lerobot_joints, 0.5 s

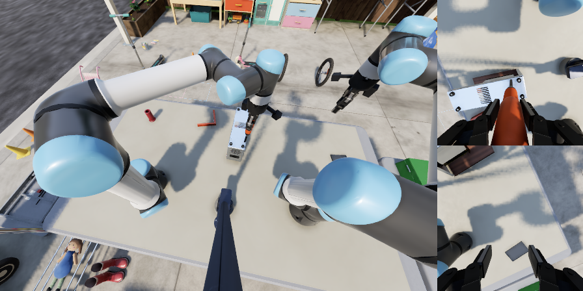R joints -20 -17 99 83 90 100, 451 -420 380, 0 0 -100, 87 -50 0, 60. L joints 47 5 88 93 90 -58, 321 -59 330, 1 0 -100, -97 26 -1, 42. Camera -95 12 846, 48 9 -87, 18 -98 0
{"right_j1.pos": -20.0, "right_j2.pos": -16.6, "right_j3.pos": 99.3, "right_j4.pos": 82.7, "right_j5.pos": 90.1, "right_j6.pos": 99.8, "right_grip.pos": 70, "left_j1.pos": 47.3, "left_j2.pos": 4.6, "left_j3.pos": 88.0, "left_j4.pos": 93.4, "left_j5.pos": 90.2, "left_j6.pos": -57.8, "left_grip.pos": 49}

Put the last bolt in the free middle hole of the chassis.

{"right_j1.pos": -20.0, "right_j2.pos": -16.6, "right_j3.pos": 99.3, "right_j4.pos": 82.7, "right_j5.pos": 90.1, "right_j6.pos": 99.8, "right_grip.pos": 70, "left_j1.pos": 47.0, "left_j2.pos": 4.1, "left_j3.pos": 88.6, "left_j4.pos": 93.7, "left_j5.pos": 89.8, "left_j6.pos": -58.1, "left_grip.pos": 38}
